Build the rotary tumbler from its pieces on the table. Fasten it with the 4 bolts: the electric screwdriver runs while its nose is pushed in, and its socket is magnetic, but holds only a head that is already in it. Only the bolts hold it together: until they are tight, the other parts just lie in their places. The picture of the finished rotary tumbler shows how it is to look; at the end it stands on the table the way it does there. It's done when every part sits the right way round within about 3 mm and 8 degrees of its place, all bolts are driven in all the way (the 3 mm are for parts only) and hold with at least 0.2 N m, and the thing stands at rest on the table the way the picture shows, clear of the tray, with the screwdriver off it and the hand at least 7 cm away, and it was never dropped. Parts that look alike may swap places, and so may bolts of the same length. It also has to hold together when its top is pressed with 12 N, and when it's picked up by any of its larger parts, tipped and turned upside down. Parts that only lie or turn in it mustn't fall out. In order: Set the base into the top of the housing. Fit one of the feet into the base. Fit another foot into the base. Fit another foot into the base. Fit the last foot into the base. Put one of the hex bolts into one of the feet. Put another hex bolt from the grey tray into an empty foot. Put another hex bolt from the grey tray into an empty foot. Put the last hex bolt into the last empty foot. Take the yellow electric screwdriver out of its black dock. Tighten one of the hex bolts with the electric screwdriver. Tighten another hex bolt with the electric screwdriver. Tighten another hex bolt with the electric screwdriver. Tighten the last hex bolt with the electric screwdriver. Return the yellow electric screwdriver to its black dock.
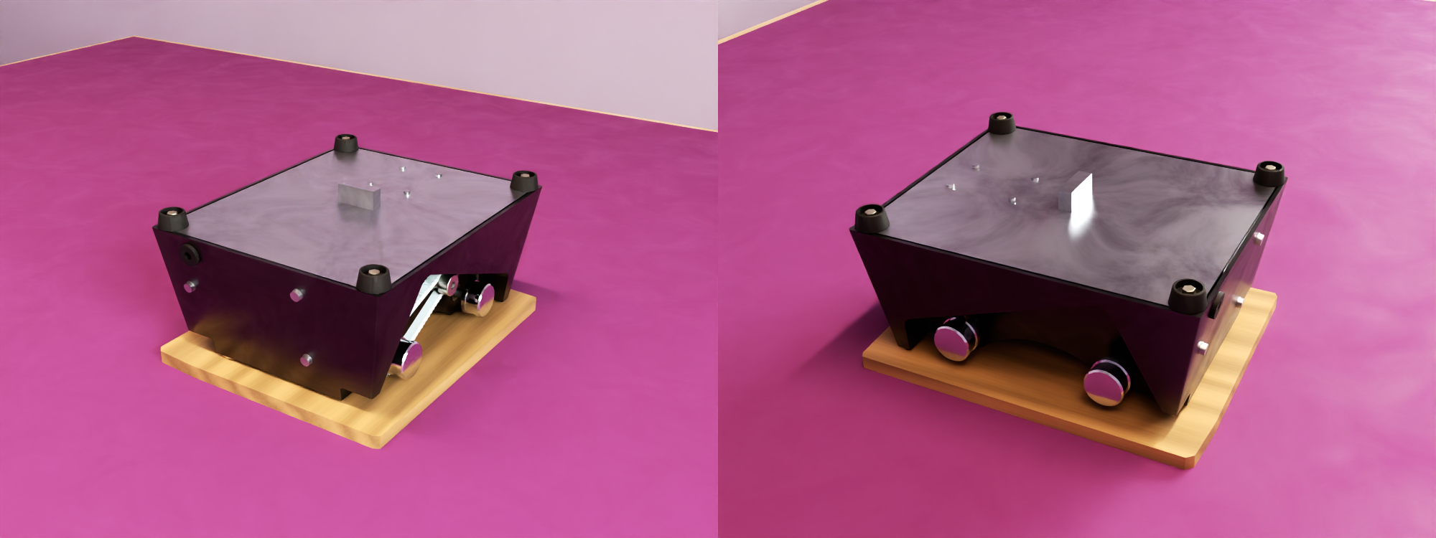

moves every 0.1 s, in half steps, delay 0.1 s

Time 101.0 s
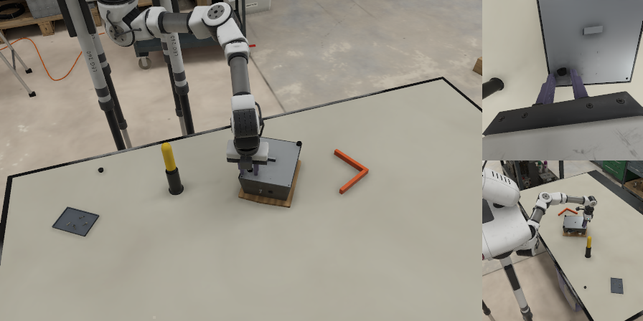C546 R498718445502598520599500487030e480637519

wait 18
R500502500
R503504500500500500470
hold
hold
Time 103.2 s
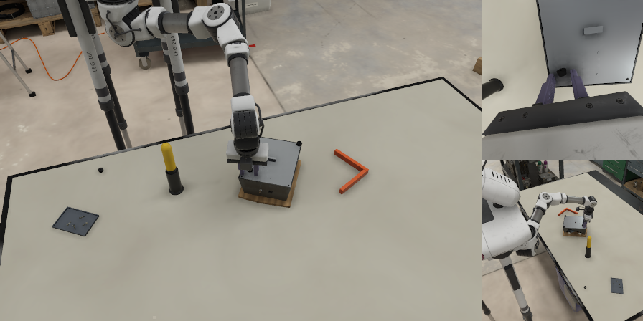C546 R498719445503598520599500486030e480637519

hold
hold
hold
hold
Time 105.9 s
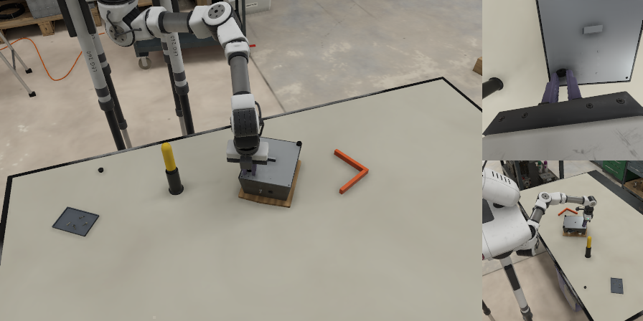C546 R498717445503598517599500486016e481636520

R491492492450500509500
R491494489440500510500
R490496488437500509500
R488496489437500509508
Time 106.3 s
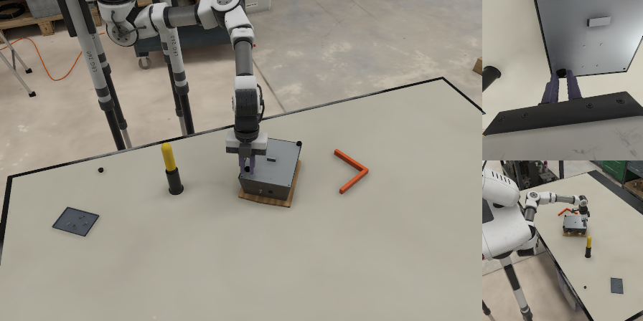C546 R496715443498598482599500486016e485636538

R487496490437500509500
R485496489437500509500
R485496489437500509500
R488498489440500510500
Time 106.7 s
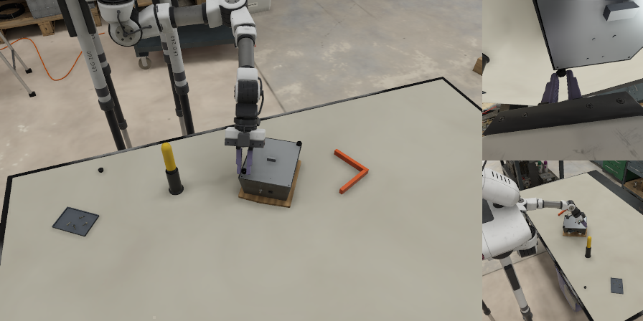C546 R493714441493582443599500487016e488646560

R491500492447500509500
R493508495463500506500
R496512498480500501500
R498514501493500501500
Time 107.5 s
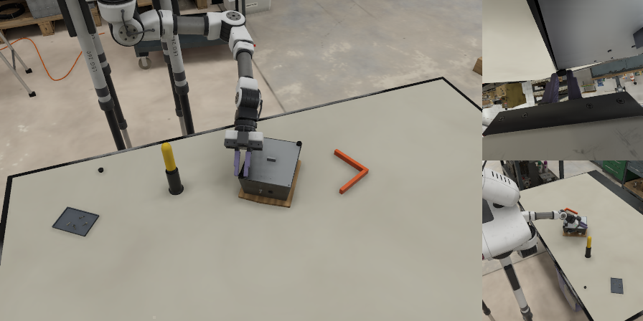C546 R491717440489557418599500487017e484669576

hold
R500504500
hold
R500504500500500500515
R500504500500500500514
hold
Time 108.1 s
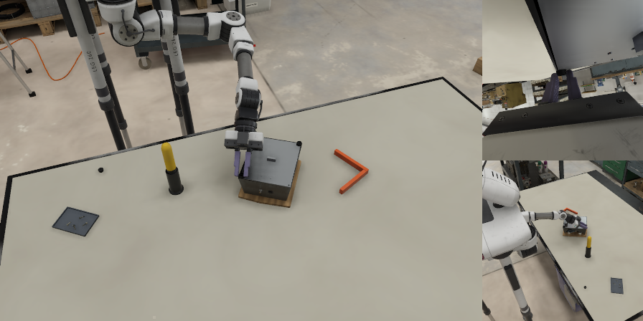C546 R491717440489557418599500487016e484669577

hold
hold
hold
hold
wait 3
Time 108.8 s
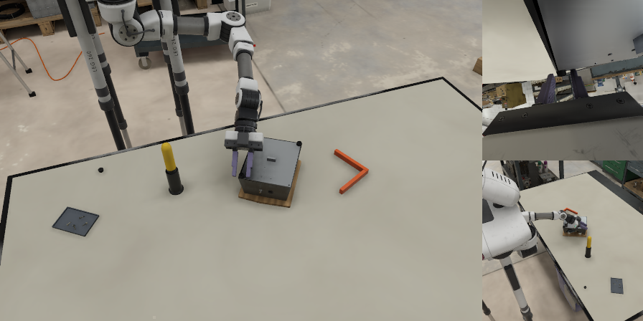C546 R491717440489557418599500487030e484669577

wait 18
R500500500
R500486500
R497470503503502500500
R475458524509508498500
R452460552516514497500
R434480570523520496500
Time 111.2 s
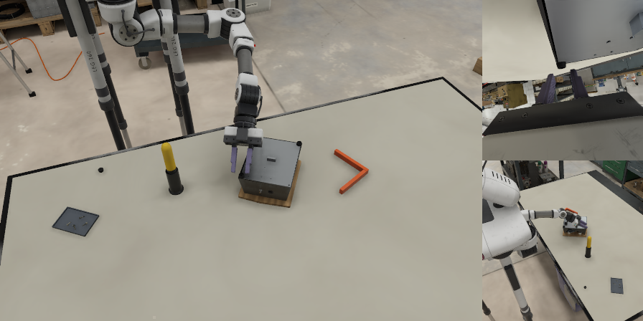C546 R490712442488559420599500485030e485665578

R423502576526522494500
R416516577528524492500
R414520578529526491500
R412520573529528491500
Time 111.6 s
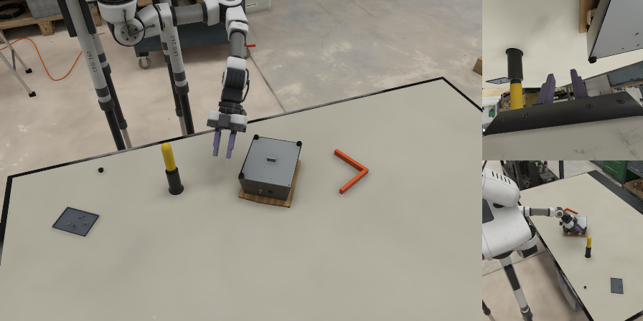C546 R475711457480572433596499471030e483654585

R408518565528526489500
R403520556528526487500
R397522549530528485500
R392522540528528484500
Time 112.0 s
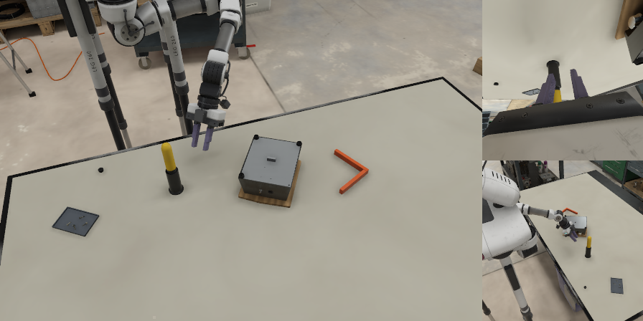C546 R459714469476583450590499456030e483642585

R390520534527528482500e515454410
R389518527527528482500
R389518518526526481500
R391518511523526480500
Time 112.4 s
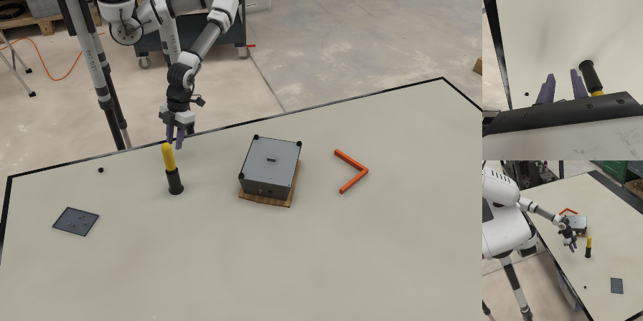C546 R434719477480595475578499437030e486633567

R390516507521526479500
R392516503519526479500
R392518497519526479500
R394520490517524477500
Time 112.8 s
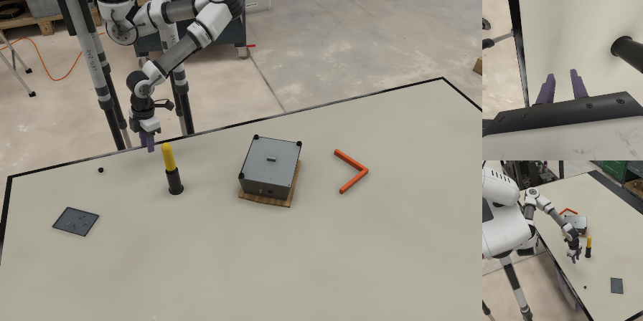C546 R412723479492599492565499424030e483628533

R395520482517524477500
R394518478515524477500
R394518478513522478500
R398528479510522478500
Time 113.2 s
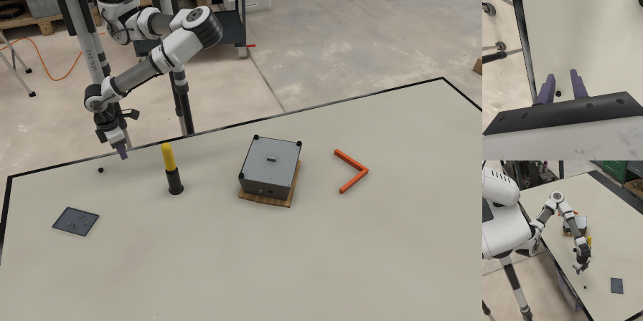C546 R391727476508600504551500414030e465631497

R408540484510520481500
R434544491508514485500
R464538494503508492500
R486524496500504497500
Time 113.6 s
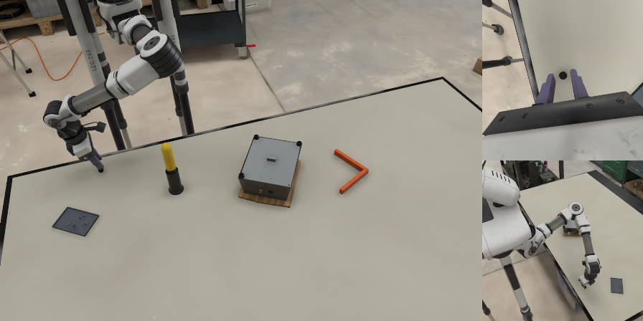C546 R374733473521597509540500408030e441638475

hold
hold
hold
hold
hold
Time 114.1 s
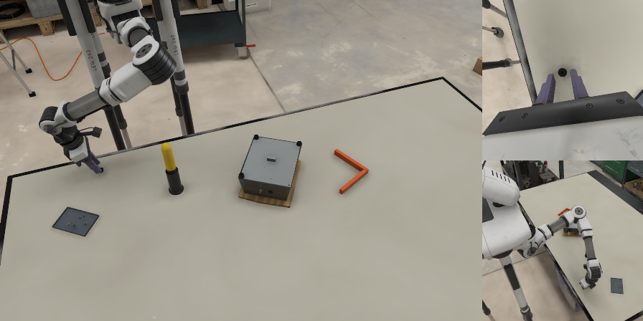C546 R371737472524597510538500407030e438640473

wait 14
R500504500
R499512498
R499518498
R500518500
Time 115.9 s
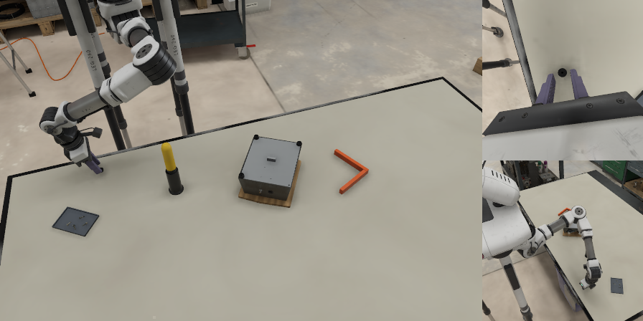C546 R371738472524597510538500407030e438641473

R501512502
R501506502
R500502500
R500500500500500500470
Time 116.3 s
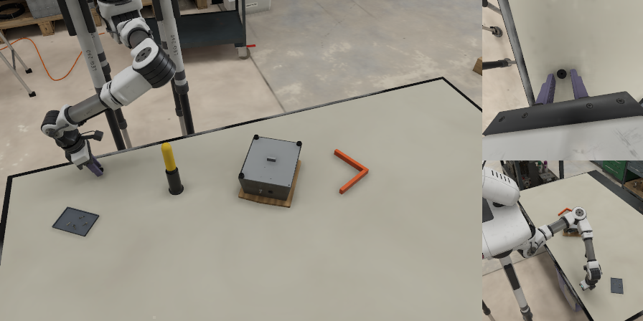C546 R371741472524597510538500407030e437642473

hold
hold
hold
hold
hold
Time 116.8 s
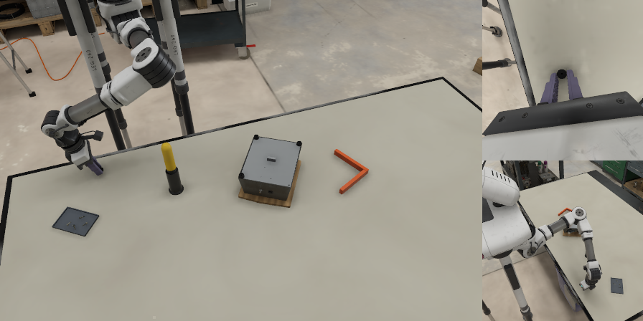C546 R371741472524597510538500407017e437642473

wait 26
R500496500
R502480499
R511462501498498501500
R539448506498494507500
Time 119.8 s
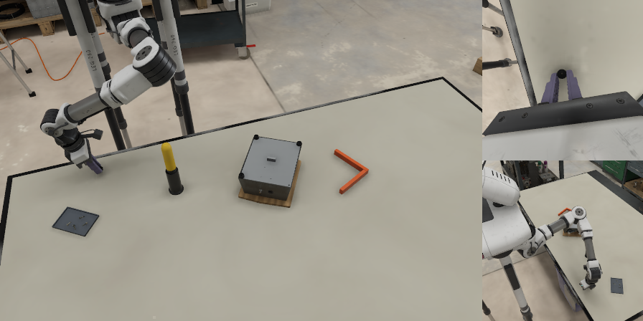C546 R371738472524597510538500407017e437641473

R569448512495490512500
R591458517493488516500
R599472520490488519500
R603480522490486519500
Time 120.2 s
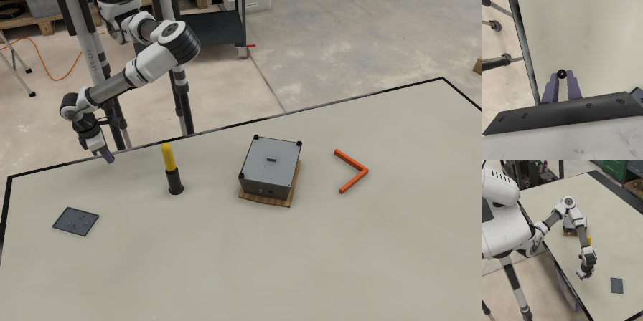C546 R386729475514599507544500410017e454633485

R605484521490486519500
R607486517490486519500
R608486513488486520500
R609486507488484520500
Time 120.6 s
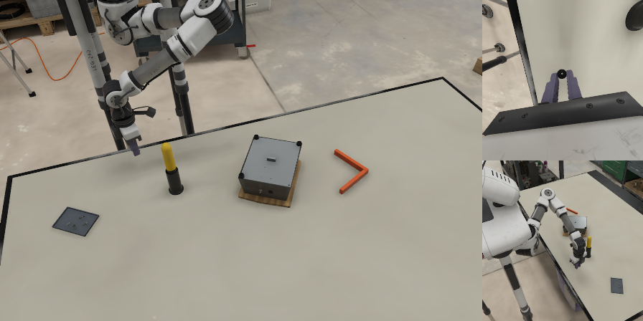C546 R407725478500600500553500415017e476627514

R606484501487484519500
R605484497487484519500e525512655
R605484494484484519500
R607484490484484519500
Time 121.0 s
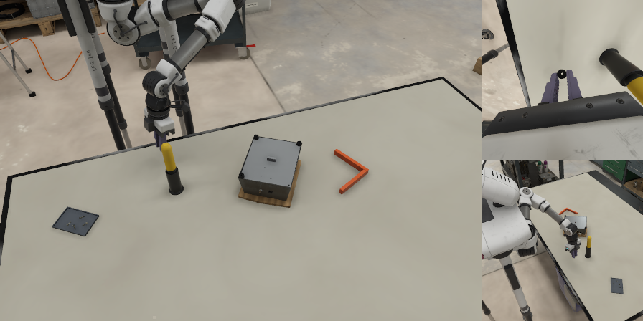C546 R428722479486599490562500421017e485627548

R608482484484484519500
R607484480484484519500
R608484476483484517500
R607482471482484516500
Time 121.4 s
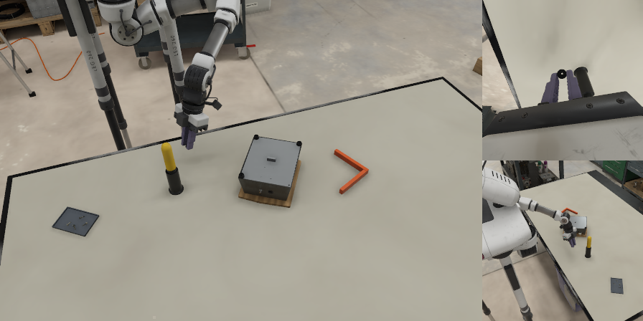C546 R450719475476594476570500429017e485634571

R607480469482484516500
R605482463480484517500
R605484457480484517500
R602484453480484514500
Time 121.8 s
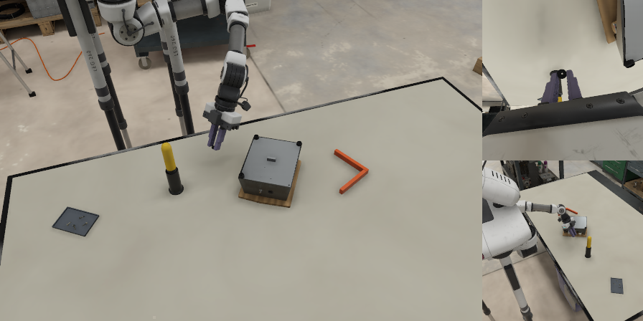C546 R472715469468586461578500437017e484645580

R598484448480484514500
R595484445479484513500
R594486443479484513500
R595488442479484510500
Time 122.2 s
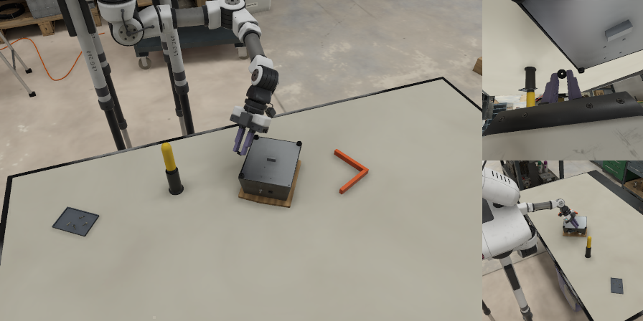C546 R493711458465577446584500446017e486656577

R597490441479484510500
R597492438478482511500
R593496439478484511500
R581510444481486508500
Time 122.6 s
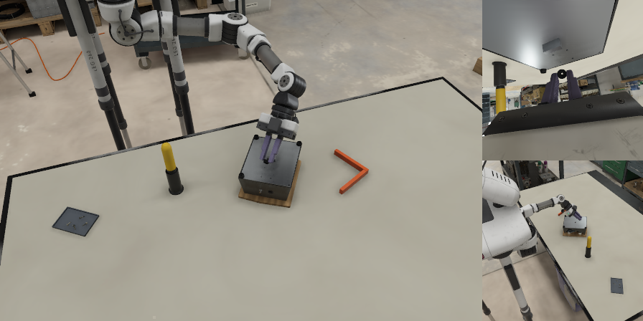C546 R512709446466565432590500456017e487665566

R563524457485488505500
R533530474
R511526491497496500500
R499514498
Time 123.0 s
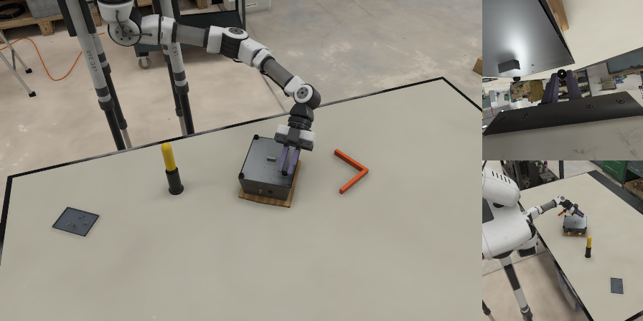C546 R523714439468557424592500461017e486673555

R498506501500500500500
hold
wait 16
R498504501
R498506501500500500514
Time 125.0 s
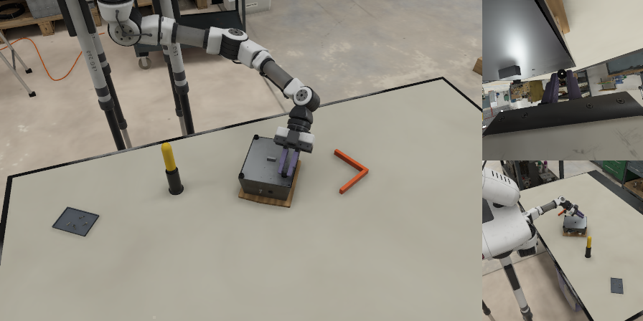C546 R523715439469557424592500462017e486674555

R498506501
hold
hold
hold
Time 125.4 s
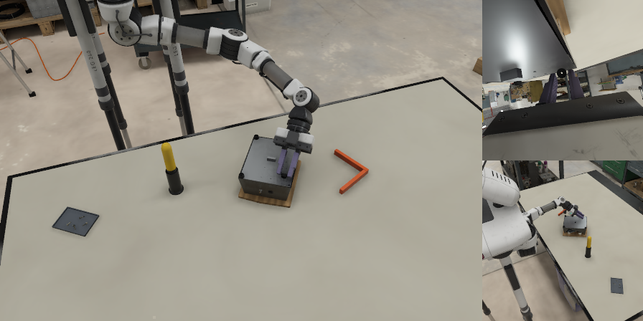C546 R523716440469557424592500462029e486675555

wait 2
R500498500509500498500
R500498500518500493500
R500496500531500487500
R500498500543500482500
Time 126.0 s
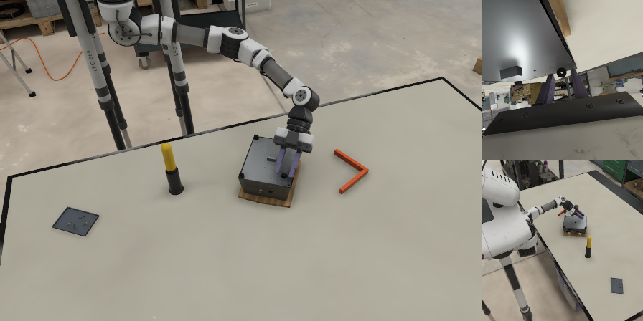C546 R523716440470562428592500461031e487671555

R499500496551500477500
R499504496556500476500
R499506496556500476500
R499504498556500476500
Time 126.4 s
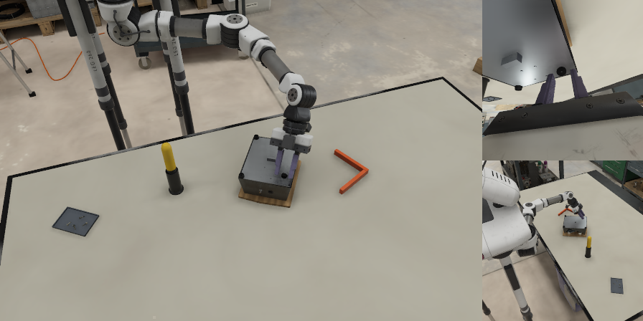C546 R522716439480586453592500461031e488655544

R499504498556500476500
R500502497556500476500
R499504496554500477500
R499506498550500478500
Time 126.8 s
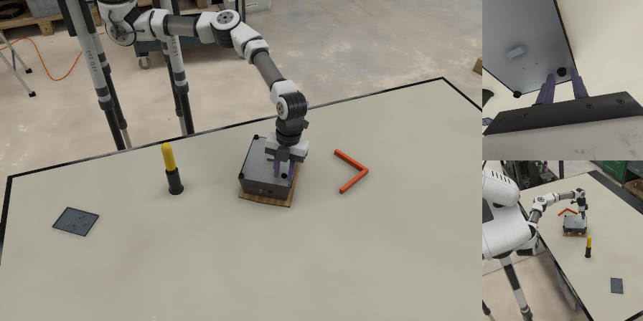C546 R522717439495599489592500461031e483645524

R497506500538500483500
R498504501526500488500
hold
R500504500504500499500
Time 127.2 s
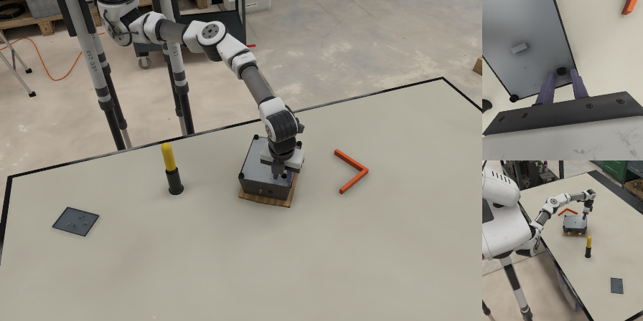C546 R522718438507598517592500462031e475645507

hold
hold
hold
hold
hold
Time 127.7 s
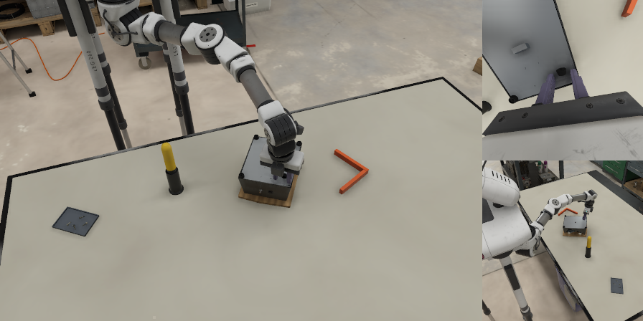C546 R522718438508598519592500462031e474646506

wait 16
R501502502
R501504502502500499469
hold
R500502500500500500500
hold
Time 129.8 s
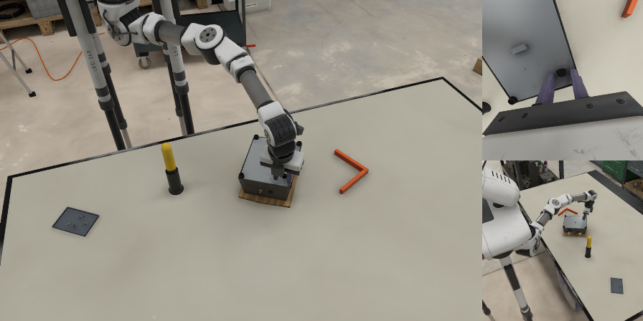C546 R522719439508598519592500461031e474646505

hold
hold
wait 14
R502498499498500501508
R500490497494500502500
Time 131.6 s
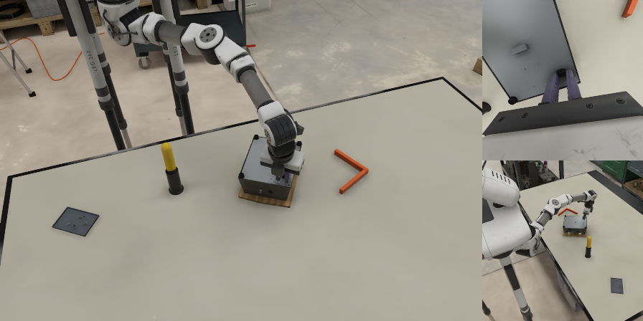C546 R522719439508598519592500462016e475646506

R500482494485500507500
R501484492469500513500
R502490487454500521500
R503494485446500523500
